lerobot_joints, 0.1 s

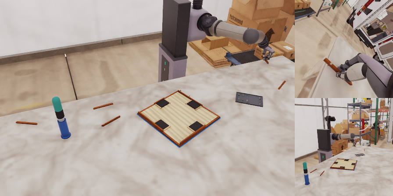R joints 124 75 38 120 -131 -57 80, 477 -289 27, -1 1 -100, 93 -36 -1, 2, tips 13 30 106, 20 43 106, 6 45 106, -8 36 48. Torso joints 662. Base. Camera -861 -1488 914, 28 74 -61, 94 -35 0
{"j1.pos": 123.9, "j2.pos": 75.4, "j3.pos": 38.3, "j4.pos": 119.8, "j5.pos": -131.3, "j6.pos": -57.2, "j7.pos": 79.9, "grip.pos": 2, "thumb_x.pos": 12.6, "thumb_y.pos": 29.8, "thumb_z.pos": 105.5, "index_x.pos": 20.1, "index_y.pos": 43.4, "index_z.pos": 105.9, "middle_x.pos": 6.2, "middle_y.pos": 44.5, "middle_z.pos": 106.2, "ring_x.pos": -8.3, "ring_y.pos": 35.8, "ring_z.pos": 47.7, "t1.pos": 662.1, "forward.pos": 0.0, "left.pos": 0.0, "turn_left.pos": 0.0}

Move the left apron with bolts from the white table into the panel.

{"j1.pos": 128.4, "j2.pos": 77.2, "j3.pos": 39.7, "j4.pos": 121.1, "j5.pos": -126.7, "j6.pos": -60.9, "j7.pos": 75.6, "grip.pos": 0, "thumb_x.pos": 14.9, "thumb_y.pos": 41.5, "thumb_z.pos": 102.2, "index_x.pos": 19.7, "index_y.pos": 42.0, "index_z.pos": 104.7, "middle_x.pos": 5.4, "middle_y.pos": 39.3, "middle_z.pos": 103.8, "ring_x.pos": -8.2, "ring_y.pos": 35.1, "ring_z.pos": 48.4, "t1.pos": 662.1, "forward.pos": -0.1, "left.pos": 0.0, "turn_left.pos": 0.0}
